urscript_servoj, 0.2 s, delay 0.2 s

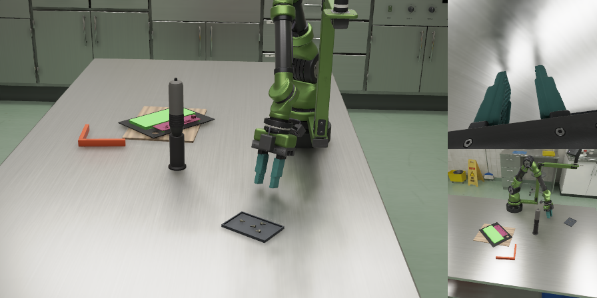R joints -55 24 24 130 -62 20 66, 108 359 24, 16 26 -95, -84 54 1, 32. Camera 156 1829 712, 4 -92 -38, -100 -4 1
servoj([-0.9594, 0.4150, 0.4146, 2.2759, -1.0747, 0.3552, 1.1479])
rq_move(168)

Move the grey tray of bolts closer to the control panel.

servoj([-0.8710, 0.3721, 0.5108, 2.2612, -0.9655, 0.4198, 0.9970])
